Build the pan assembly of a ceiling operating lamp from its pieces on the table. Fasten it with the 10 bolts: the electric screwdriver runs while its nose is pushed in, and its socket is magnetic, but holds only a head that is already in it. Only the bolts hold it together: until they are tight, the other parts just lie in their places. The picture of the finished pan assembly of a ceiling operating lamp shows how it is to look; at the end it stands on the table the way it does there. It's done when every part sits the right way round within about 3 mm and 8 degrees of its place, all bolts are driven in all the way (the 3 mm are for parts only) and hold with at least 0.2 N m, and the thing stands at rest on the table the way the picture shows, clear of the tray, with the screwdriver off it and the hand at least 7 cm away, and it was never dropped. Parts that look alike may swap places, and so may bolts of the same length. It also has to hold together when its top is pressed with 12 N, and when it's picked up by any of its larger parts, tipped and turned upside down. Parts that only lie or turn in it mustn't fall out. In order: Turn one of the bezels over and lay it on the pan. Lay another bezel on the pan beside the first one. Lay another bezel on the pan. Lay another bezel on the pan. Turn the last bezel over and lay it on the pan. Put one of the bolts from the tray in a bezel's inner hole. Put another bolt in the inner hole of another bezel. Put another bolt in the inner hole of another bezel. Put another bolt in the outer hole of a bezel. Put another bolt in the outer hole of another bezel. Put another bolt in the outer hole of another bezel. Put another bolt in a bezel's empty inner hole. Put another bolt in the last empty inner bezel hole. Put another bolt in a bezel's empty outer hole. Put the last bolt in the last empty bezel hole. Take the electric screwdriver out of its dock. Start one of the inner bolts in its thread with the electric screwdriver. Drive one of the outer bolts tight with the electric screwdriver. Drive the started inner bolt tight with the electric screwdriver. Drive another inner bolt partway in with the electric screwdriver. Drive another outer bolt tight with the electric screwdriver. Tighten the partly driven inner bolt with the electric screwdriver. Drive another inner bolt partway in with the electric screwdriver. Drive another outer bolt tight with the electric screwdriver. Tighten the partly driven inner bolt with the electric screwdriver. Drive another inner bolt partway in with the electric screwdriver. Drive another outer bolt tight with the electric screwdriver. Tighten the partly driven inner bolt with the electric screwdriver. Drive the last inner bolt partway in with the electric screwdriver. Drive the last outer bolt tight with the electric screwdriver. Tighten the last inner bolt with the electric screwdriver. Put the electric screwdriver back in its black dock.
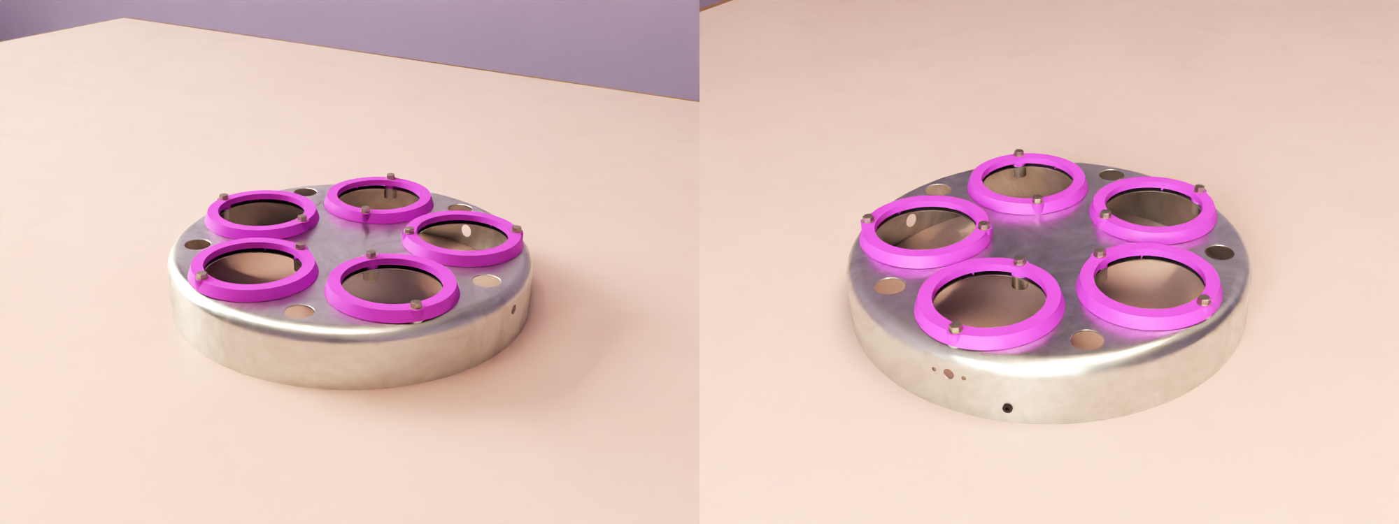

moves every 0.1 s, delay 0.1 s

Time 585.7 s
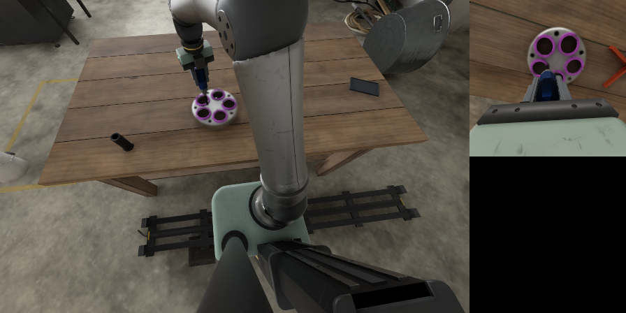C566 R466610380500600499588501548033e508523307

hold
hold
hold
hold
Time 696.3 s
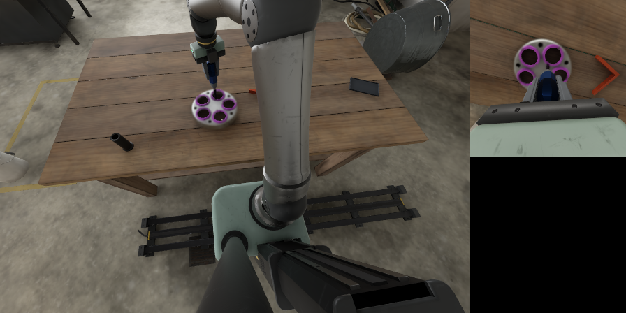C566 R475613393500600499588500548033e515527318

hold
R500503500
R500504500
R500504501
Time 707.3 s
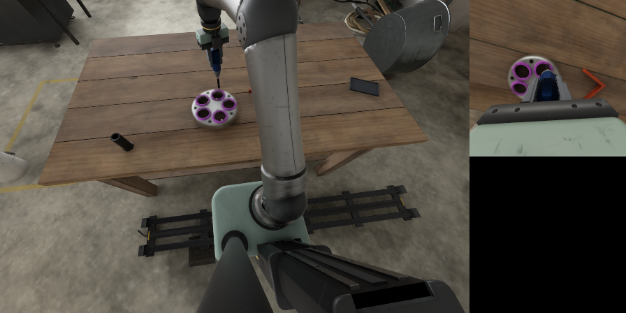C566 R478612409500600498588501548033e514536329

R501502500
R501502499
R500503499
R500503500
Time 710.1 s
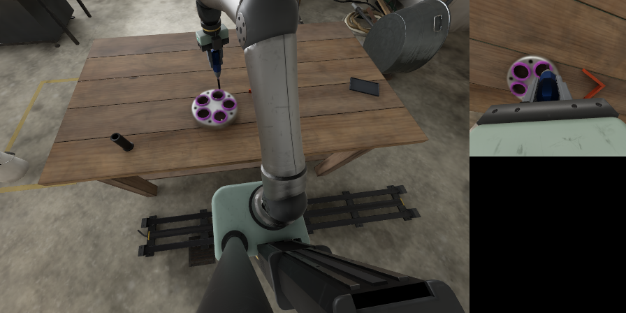C566 R478612409500600499588500548033e513535329

R501502500
R501503500
hold
hold
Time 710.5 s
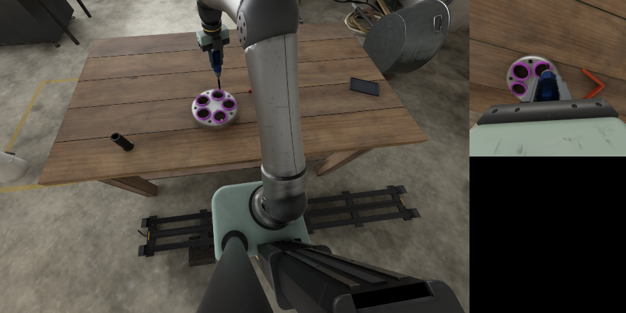C566 R479613409500600499588501548033e514535329

hold
hold
hold
hold
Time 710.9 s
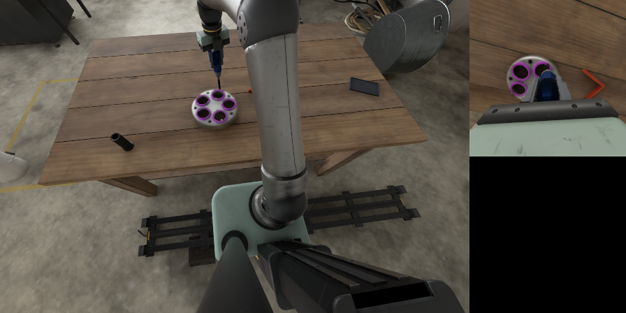C566 R479613409500600499588500548033e514535329

hold
hold
R500500499
R500499499
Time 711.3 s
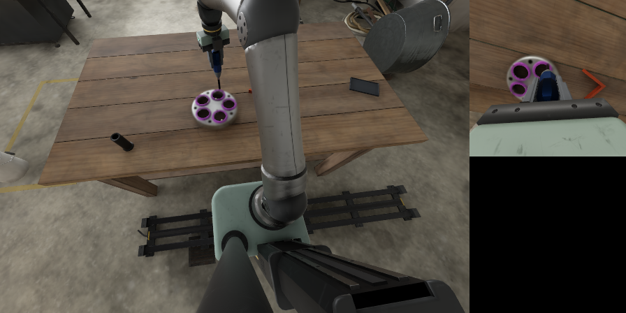C566 R479613409500600499588501548033e514535329

R499499500
hold
R499499500
hold
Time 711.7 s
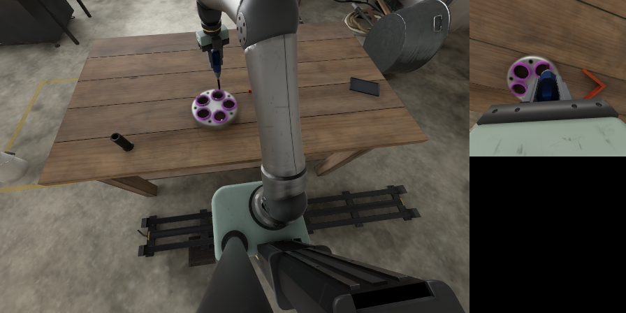C566 R478613409500600499588501548033e514535329

hold
hold
hold
hold
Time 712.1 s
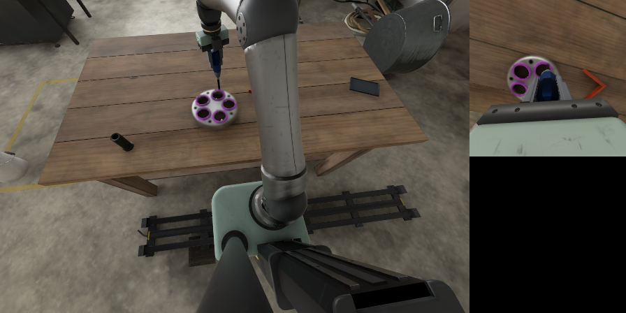C566 R478613409500600499588501548033e513535329

hold
R500499500
R499500500
R499501500
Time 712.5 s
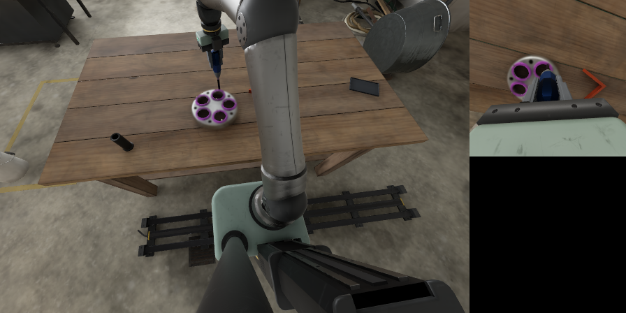C566 R478613409500600499588501548033e513535329

hold
R500502500
R500503501
hold
R500502500
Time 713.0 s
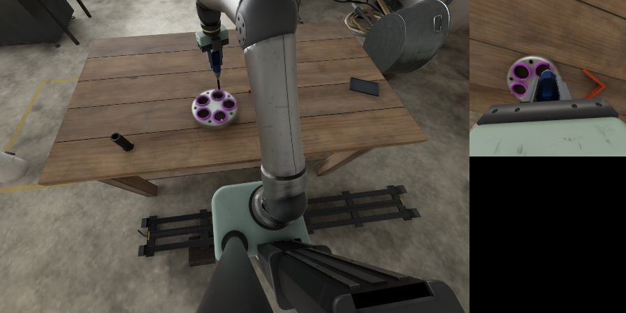C566 R478613409500600499588500548033e513536330

hold
hold
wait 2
R499502501
R499503501
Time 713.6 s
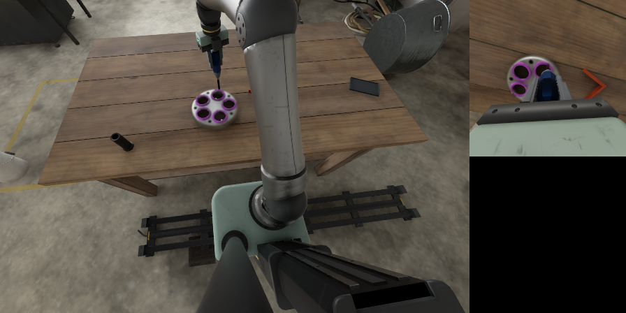C566 R478613409500600499588500548033e513536330

R500503500
hold
hold
R500503500
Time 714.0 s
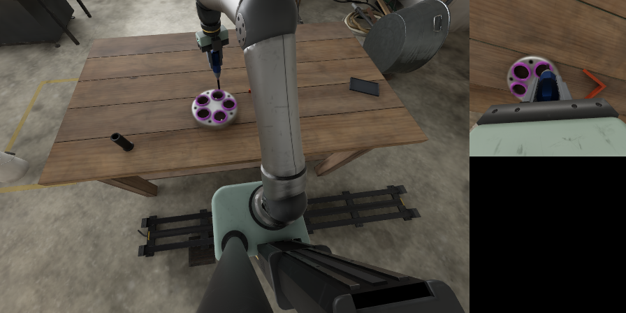C566 R478613409500600499588500548033e513536330

hold
R500503500
hold
hold
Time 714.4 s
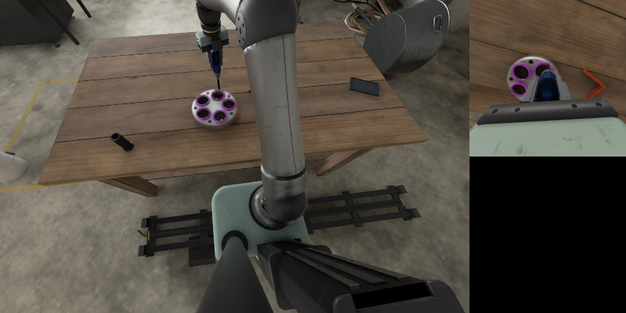C566 R478613409500600499588500548033e513536330

hold
R500503499
hold
R500502500
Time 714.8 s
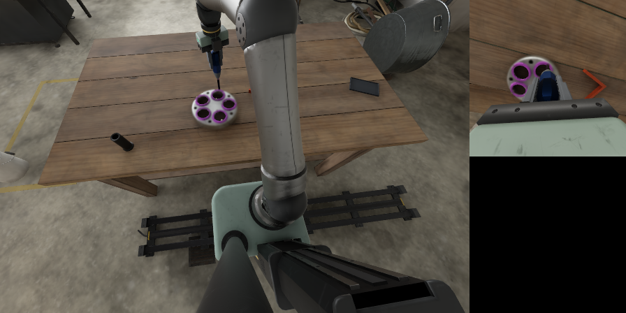C566 R478613409500600499588500548033e513535329

R500501500
R500500500
R500500500
R500500500
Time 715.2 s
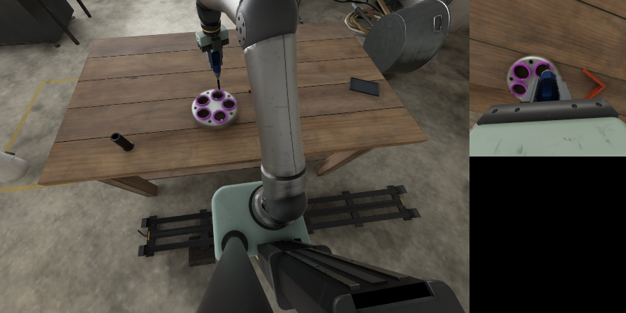C566 R478613409500600499588500548033e513535329

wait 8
R500501500
hold
R500502500
R500503500
hold
hold
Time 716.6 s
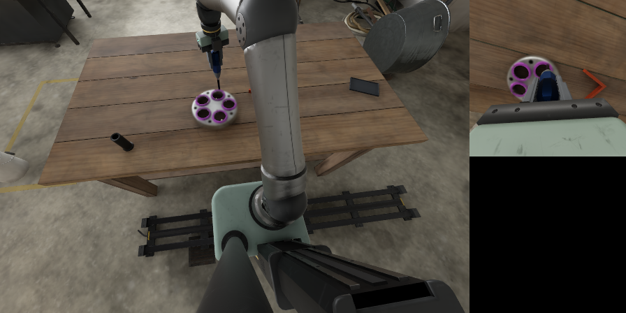C566 R478613409500600499588500548033e513536329

hold
R500503500
hold
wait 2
R501503501
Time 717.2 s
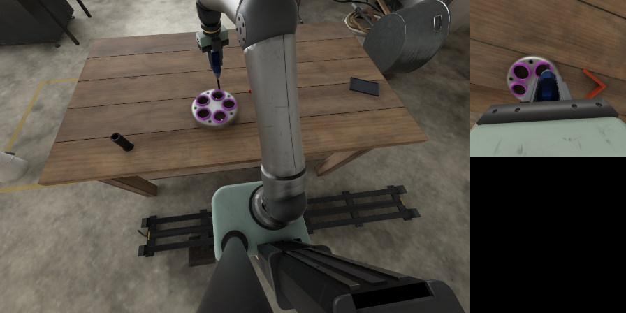C566 R478613409500600499588500548033e513536330

hold
R500503500
R500502500
R500500500
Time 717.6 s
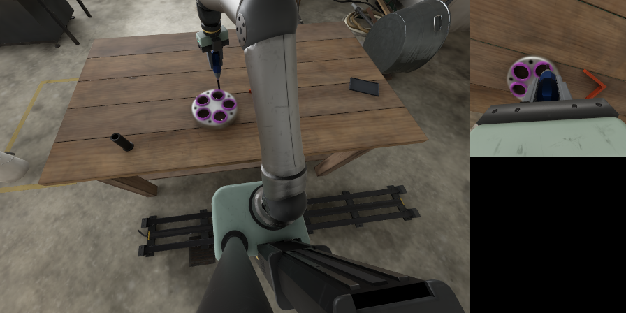C566 R478614409500600499588501548033e513536330

R500499500
R500499500
R500499500
hold
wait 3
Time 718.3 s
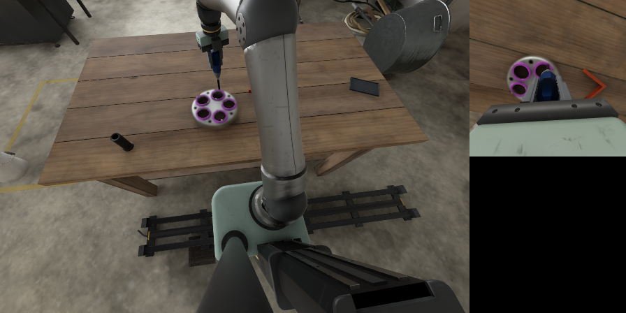C566 R478613409500600499588500548033e513536329

hold
hold
R500498500
R500497500
R500495500
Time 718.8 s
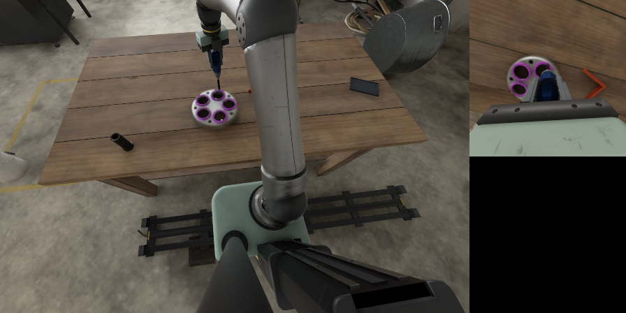C566 R478613409500600499588501548033e513536329

R500495500
hold
hold
R500499500
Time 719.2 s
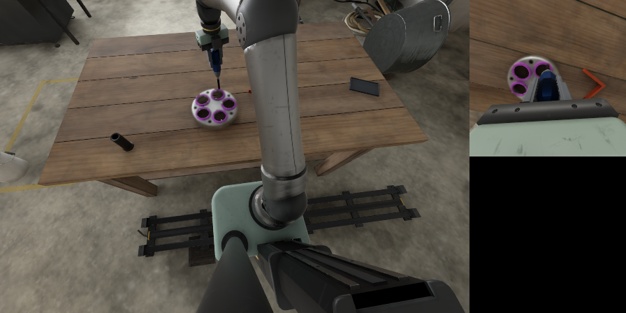C566 R478612409500600499588501548033e513535329

hold
hold
hold
hold
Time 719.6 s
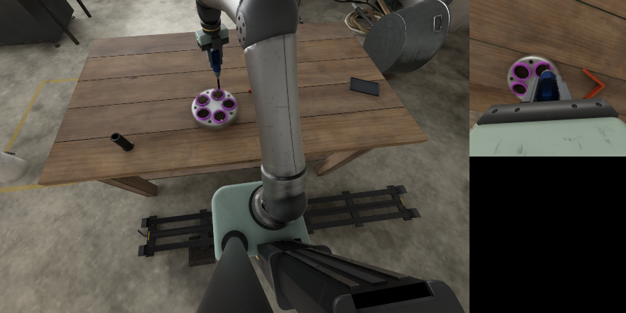C566 R478612409500600499588501548033e513535329

hold
hold
hold
hold
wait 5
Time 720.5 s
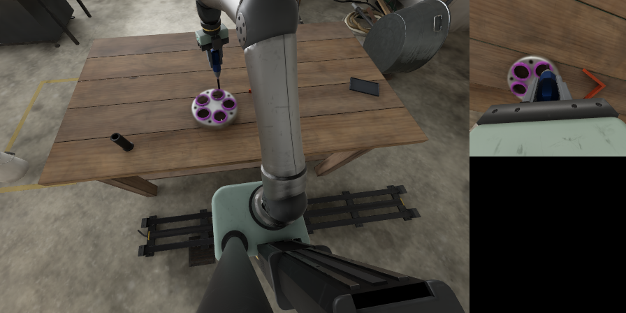C566 R478612409500600499588501548033e513535329

hold
R500500501
hold
hold
R500499500
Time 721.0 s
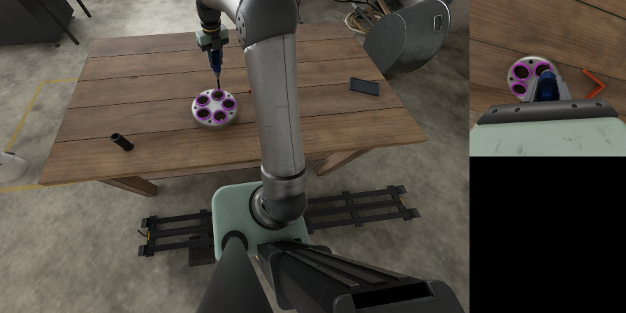C566 R478612409500600499588501548033e513536330

R499499501
hold
R499499500
R499499499
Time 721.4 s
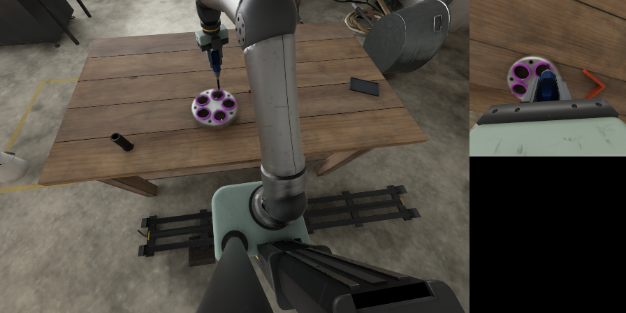C566 R478613410500600499588501548033e513536330

R500498498
R501498498
R502499499
R502499501
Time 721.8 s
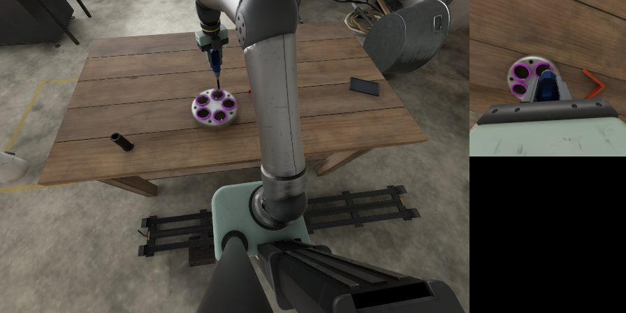C566 R478613409500600499588500548033e513535329

hold
R500498501
hold
R499499500
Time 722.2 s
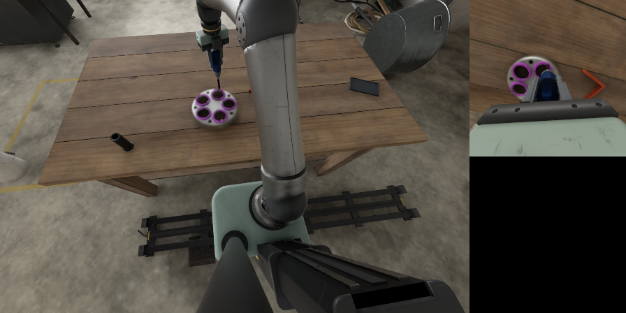C566 R478612409500600499588501548033e513536330

hold
hold
hold
hold
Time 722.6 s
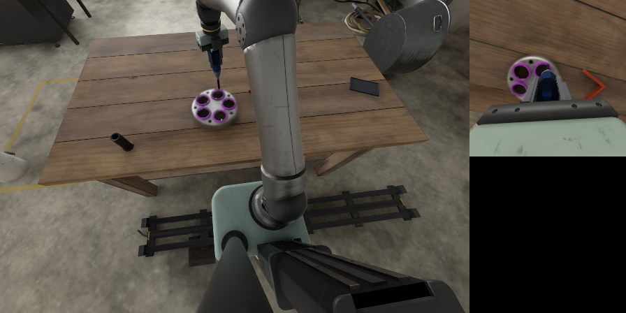C566 R478613409500600499588500548033e513536330

R500498500
hold
hold
hold
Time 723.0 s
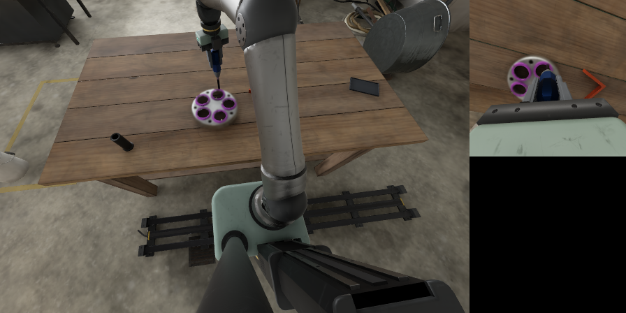C566 R478612409500600499588501548033e513536330

hold
hold
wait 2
R500499500
hold
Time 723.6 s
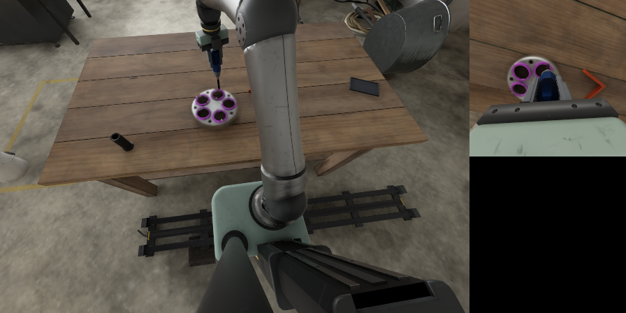C566 R478613409500600499588501548033e513536330

R500500500
R500501500
R500501500
R500501500
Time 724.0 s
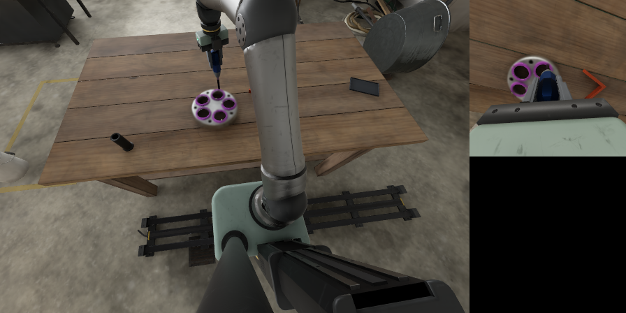C566 R478613410500600499588500548033e513536330

hold
R500501501
R500502501
hold
